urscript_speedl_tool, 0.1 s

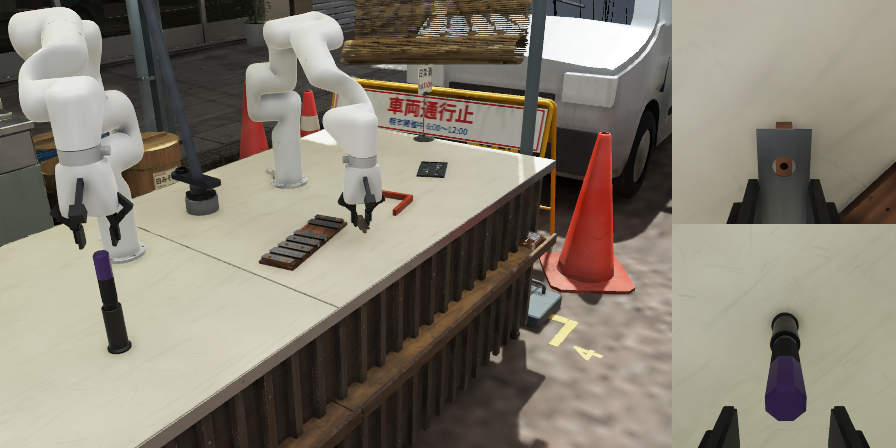R -471 500 1097, 0 100 0, -99 0 -14, 54. L 46 686 1578, -3 100 2, -98 -3 -19, 26. Camera 757, -1 41 91, 100 3 0

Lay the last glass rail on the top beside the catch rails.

speedl(in_tool([0.000, 0.000, 0.000, 0.00, 0.00, 0.00]), a=5) # right
rq_move(101) # right
speedl(in_tool([-0.027, 0.089, 0.004, 0.01, -0.03, 1.50]), a=5) # left
rq_move(255) # left
